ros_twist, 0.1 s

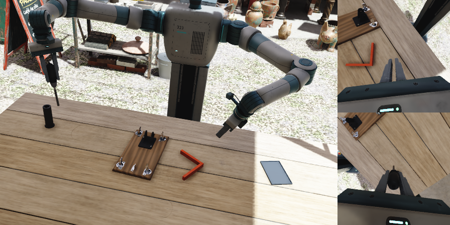R 603 -544 302, 1 9 -100, 66 -75 -6, 33. L 561 226 131, -30 -35 -89, -90 42 13, 11. Base. Camera 1760 149 982, -83 -12 -54, -19 98 8

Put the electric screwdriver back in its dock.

right_twist: {linear: {x: -0.089, y: -0.168, z: -0.033}, angular: {x: -0.17, y: 0.04, z: -0.46}}
right_gripper: {position: 0.023}
left_twist: {linear: {x: 0.000, y: 0.000, z: 0.000}, angular: {x: 0.00, y: 0.00, z: 0.00}}
left_gripper: {position: 0.011}
cmd_vel: {linear: {x: 0.000, y: 0.000}, angular: {z: 0.00}}
